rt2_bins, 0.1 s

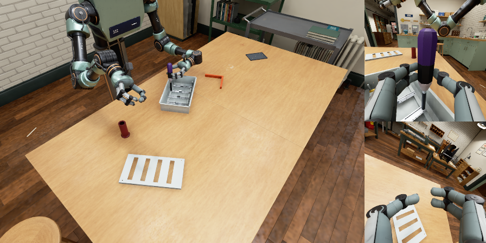R 701 -400 364, 92 -14 -36, 6 -87 49, 20, tips 0 -19 129, 12 18 131, -12 18 131. L 428 56 139, -9 -99 -9, -100 10 -1, 24, tips 0 21 145, 12 -20 146, -12 -20 146. Base. Camera 1212 -739 877, -46 52 -72, 76 65 -1

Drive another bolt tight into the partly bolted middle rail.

0 128 128 128 128 128 128 216 128 128 128 128 128 128 128 128 128 128 128 130 128 128 128 235 128 128 128 128 128 128 128 128 128 128 128 128
